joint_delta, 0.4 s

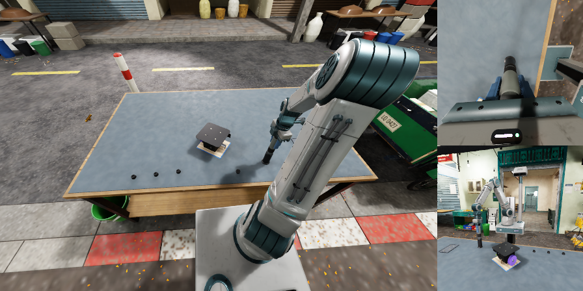R joints 39 23 14 118 -7 41 -114, 445 -193 173, -1 2 -100, -100 -7 1, 36. Torso joints 511. Base. Camera -1 142 757, 62 -6 -78, -10 -99 0

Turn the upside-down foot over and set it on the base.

R500500500500500500500522 B500500500
